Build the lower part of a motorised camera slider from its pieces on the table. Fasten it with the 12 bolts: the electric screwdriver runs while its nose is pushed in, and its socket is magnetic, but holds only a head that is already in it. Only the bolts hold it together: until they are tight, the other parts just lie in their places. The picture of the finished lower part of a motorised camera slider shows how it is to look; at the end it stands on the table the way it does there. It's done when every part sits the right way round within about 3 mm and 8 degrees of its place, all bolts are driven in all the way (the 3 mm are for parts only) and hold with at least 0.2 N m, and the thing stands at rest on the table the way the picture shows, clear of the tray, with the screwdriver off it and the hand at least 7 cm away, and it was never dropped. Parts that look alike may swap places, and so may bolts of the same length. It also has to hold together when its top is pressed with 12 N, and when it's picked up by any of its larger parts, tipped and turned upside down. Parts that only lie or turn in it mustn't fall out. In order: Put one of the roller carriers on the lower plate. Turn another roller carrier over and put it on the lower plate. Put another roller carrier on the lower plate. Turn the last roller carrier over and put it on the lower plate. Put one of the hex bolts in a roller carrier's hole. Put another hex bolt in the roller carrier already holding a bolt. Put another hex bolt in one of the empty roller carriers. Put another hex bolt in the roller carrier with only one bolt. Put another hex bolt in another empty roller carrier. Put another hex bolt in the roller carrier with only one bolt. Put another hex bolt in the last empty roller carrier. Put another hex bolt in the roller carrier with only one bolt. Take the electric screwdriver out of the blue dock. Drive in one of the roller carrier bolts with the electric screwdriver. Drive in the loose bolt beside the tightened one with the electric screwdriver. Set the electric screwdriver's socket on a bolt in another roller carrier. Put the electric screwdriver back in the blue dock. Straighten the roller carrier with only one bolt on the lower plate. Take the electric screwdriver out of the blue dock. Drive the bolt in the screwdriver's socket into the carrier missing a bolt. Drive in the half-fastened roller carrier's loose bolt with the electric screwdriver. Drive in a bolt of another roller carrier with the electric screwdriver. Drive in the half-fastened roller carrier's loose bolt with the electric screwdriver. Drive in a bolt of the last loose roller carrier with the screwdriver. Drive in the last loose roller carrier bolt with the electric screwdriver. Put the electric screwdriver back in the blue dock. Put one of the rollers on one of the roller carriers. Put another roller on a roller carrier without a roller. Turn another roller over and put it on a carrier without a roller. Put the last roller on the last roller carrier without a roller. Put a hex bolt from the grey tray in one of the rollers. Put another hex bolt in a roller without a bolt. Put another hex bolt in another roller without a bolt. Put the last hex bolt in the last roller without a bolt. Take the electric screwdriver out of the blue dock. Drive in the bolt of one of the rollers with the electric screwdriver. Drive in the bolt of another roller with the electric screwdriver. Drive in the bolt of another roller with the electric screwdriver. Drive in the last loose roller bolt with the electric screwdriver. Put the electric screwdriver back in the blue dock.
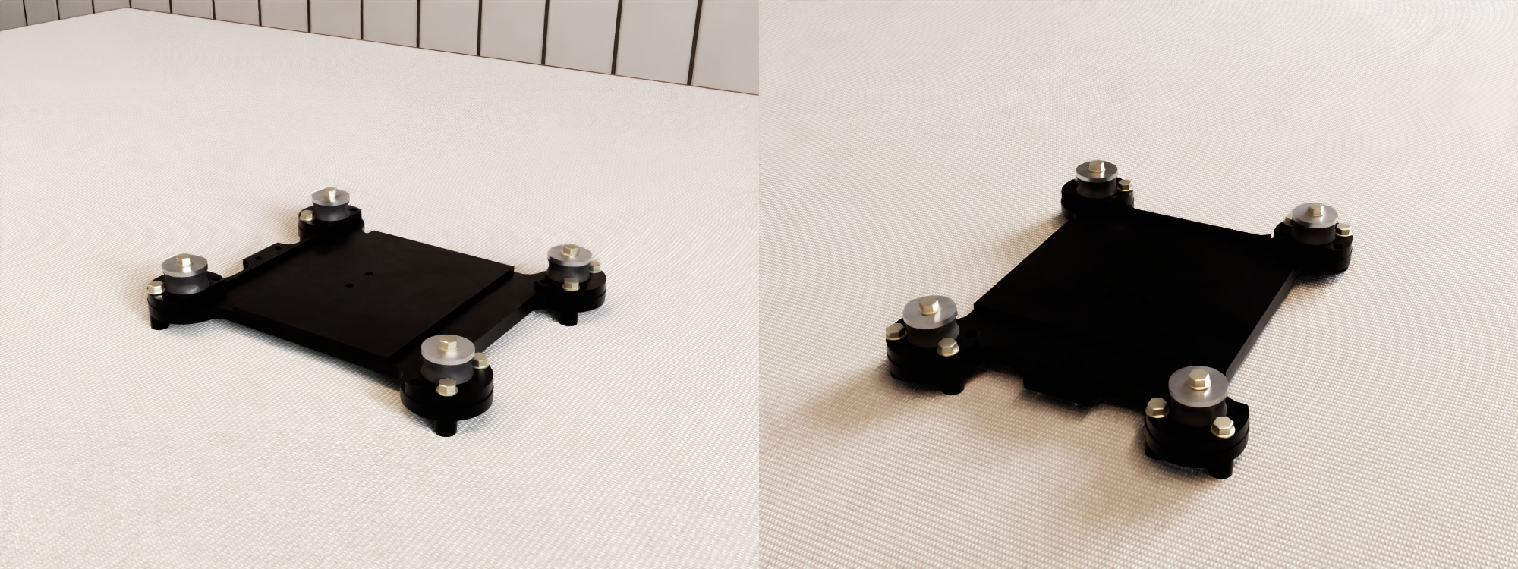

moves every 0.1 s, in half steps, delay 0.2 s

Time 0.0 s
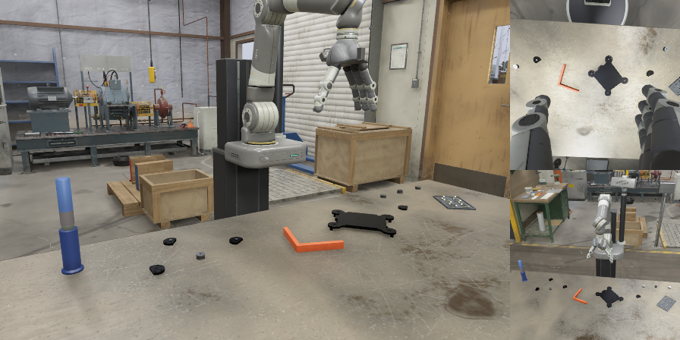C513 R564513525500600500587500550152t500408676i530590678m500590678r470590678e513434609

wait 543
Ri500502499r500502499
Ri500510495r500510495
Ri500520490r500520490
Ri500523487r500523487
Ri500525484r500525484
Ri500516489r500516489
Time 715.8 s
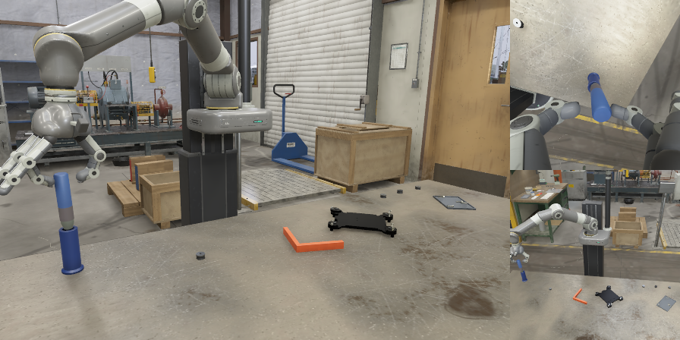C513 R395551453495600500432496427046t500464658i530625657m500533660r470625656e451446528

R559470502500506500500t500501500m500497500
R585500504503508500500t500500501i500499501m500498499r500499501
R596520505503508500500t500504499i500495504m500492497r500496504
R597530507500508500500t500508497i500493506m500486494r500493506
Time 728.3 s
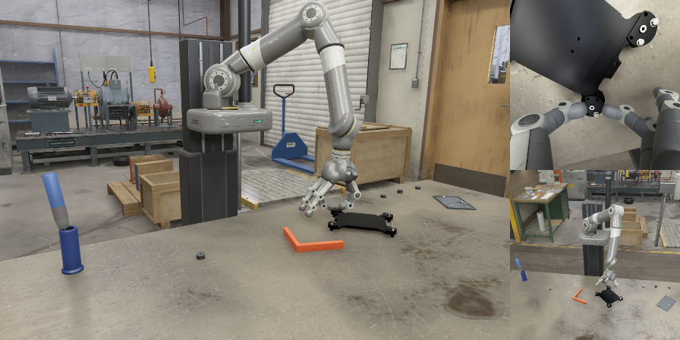C513 R568601550495600499403495478023t500475658i530605671m500521659r470605671e551446594

hold
hold
hold
hold
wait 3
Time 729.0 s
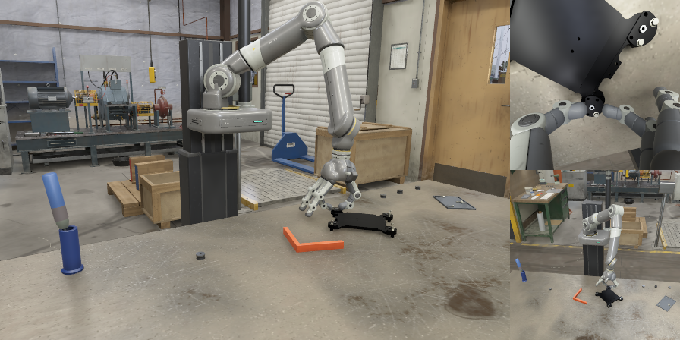C513 R568601550495600499403495478023t500475658i530605671m500521659r470605671e551446594

hold
hold
hold
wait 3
R500496500
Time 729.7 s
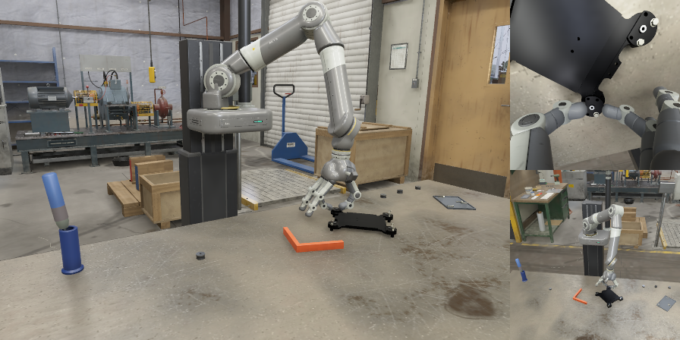C513 R568601550495600499403495478023t500475658i530605671m500521659r470605671e551446594

R500490500
R499488498
R499486498
R502484499
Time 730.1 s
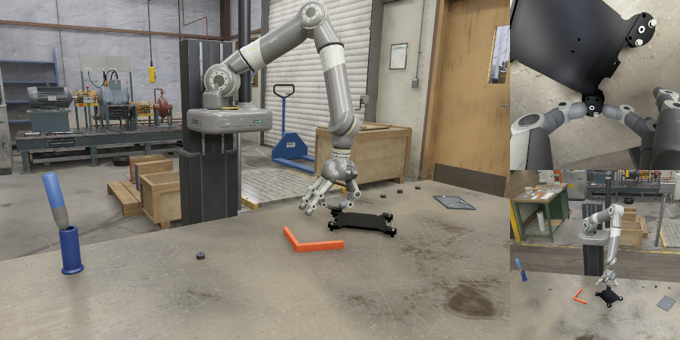C513 R568600550495600499403495478023t500475658i530605671m500521659r470605671e551445594

R500482500500502500500
R500488500500510500500
R500494497502520499500
R500498497502526499500
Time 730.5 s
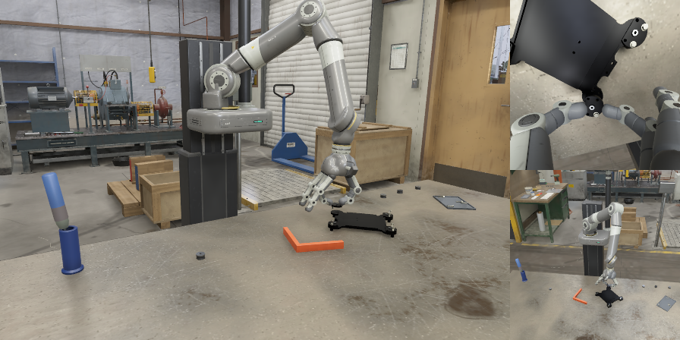C513 R568597550495600499402495481023t500475658i530605671m500521659r470605671e549442596

R500500497500528497500
R500500497500528497500
R500500497502528499500
R500500497502526499500
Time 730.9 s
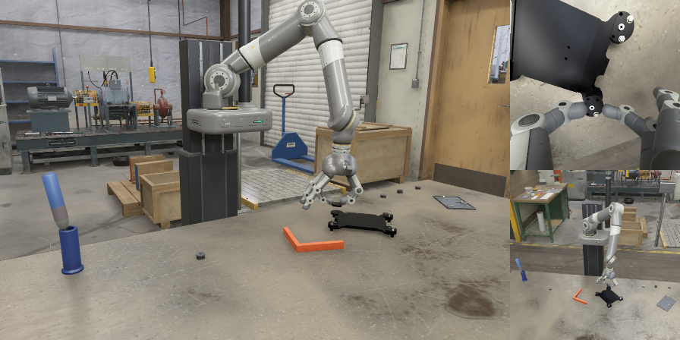C513 R568596549497600500400497503023t500475658i530605671m500521659r470605671e550443596

R500500497500526497500
R499500498500524497500
R499500498500518500500
R500500500500510500500
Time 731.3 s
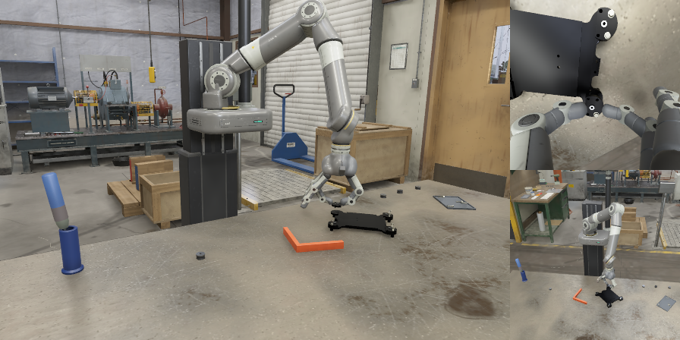C513 R568596549499600501402498521023t500475658i530605671m500521659r470605671e550443596

hold
hold
hold
hold
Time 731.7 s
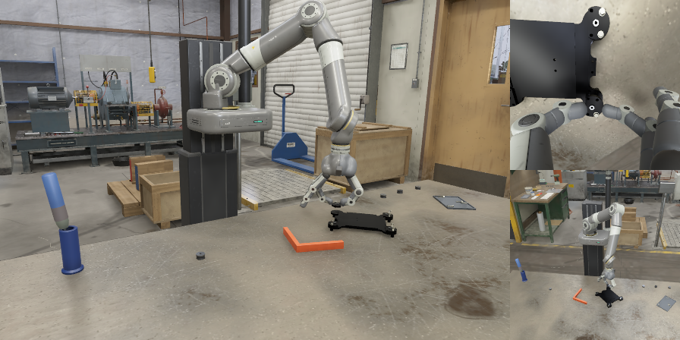C513 R568597549499600502404498527023t500475658i530605671m500521659r470605671e551444597

hold
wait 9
R499502498
R499508498500502500500
R500510500
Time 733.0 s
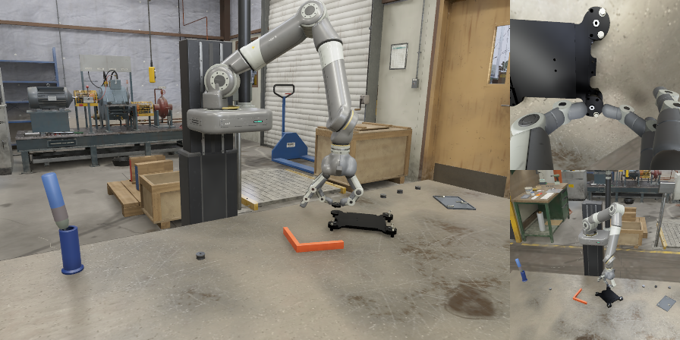C513 R568597549499600502404498527023t500475658i530605671m500521659r470605671e551444597

R500508500
R500506500
R500506500
R500506500
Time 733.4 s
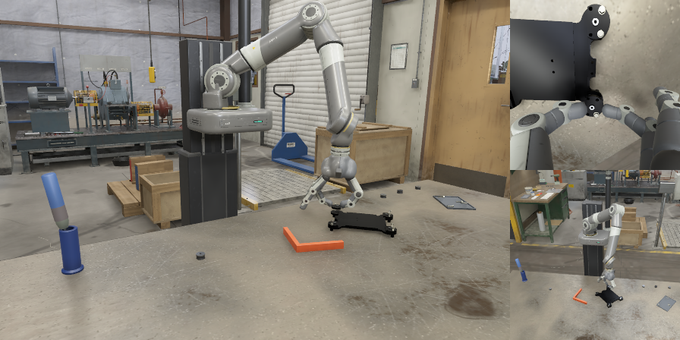C513 R568598549499600502404498528023t500475658i530605671m500521659r470605671e551445596

R500506500
R500504500
R500504500
R500504500
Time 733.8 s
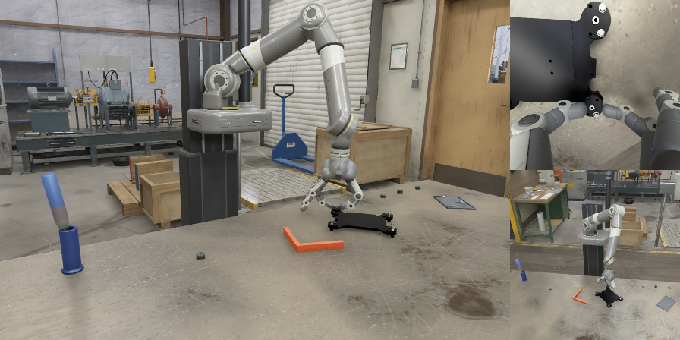C513 R568600549499600502404498528023t500475658i530605671m500521659r470605671e552446596

R500504500
R500504500
R500506500
Rt500503499
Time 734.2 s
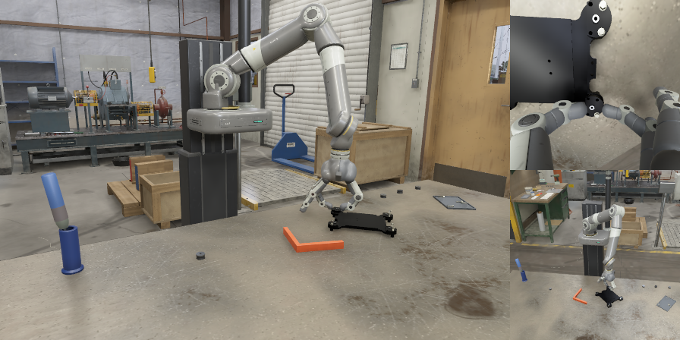C513 R568601549499600502404498528023t500475658i530605671m500521659r470605671e552447595

R499504498
hold
R500502500
hold
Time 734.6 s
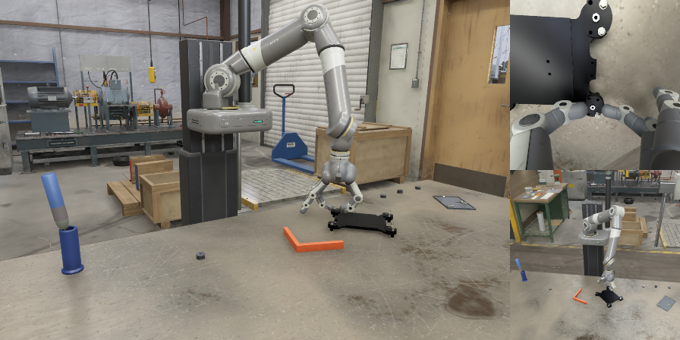C513 R568602549499600502404498528021t500476657i530605671m500521659r470605671e553448595

hold
hold
hold
hold
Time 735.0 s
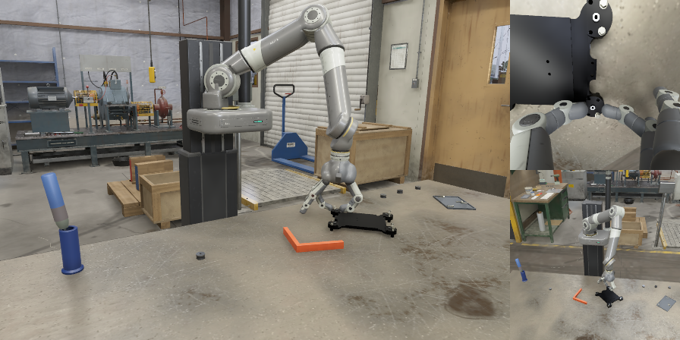C513 R568602548499600502404498528021t500477657i530605671m500521659r470605671e553448595

Rt500501500m500498500
Rt500501500m500499500
Rt500498500i500501499m500502500r500501499
Rt500495500i500502499m500505500r500502499
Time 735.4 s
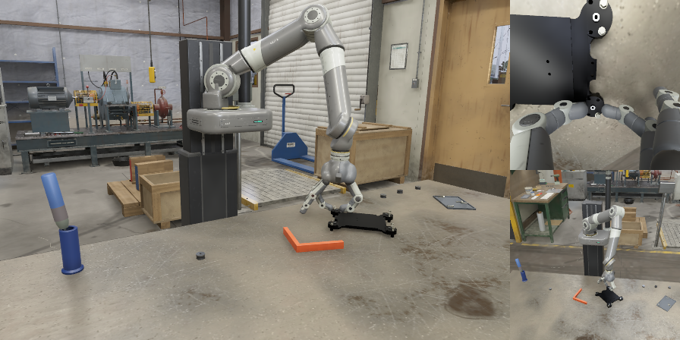C513 R568602548499600502404498528021t500477658i530605671m500520659r470605671e553448595

Rt500493500i500504497m500507500r500505497
Ri500511493m500506501r500511493
Ri500513491m500504501r500513491
Rt500498501i500512491r500512491
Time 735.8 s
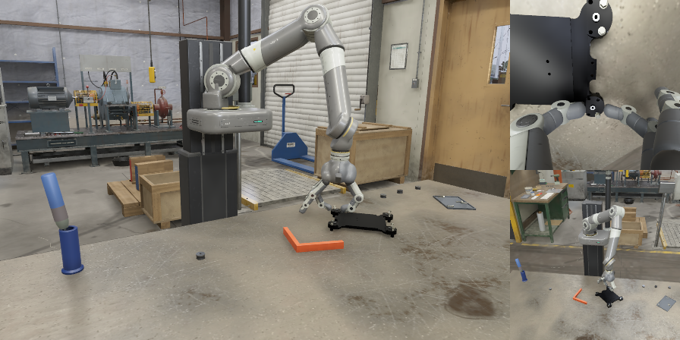C513 R568602549499600502404498528032t500471658i530610668m500526659r470610668e553448595

Rt500499500i500508493r500509493
Ri500505495r500506495
Rt500499500i500504497
hold
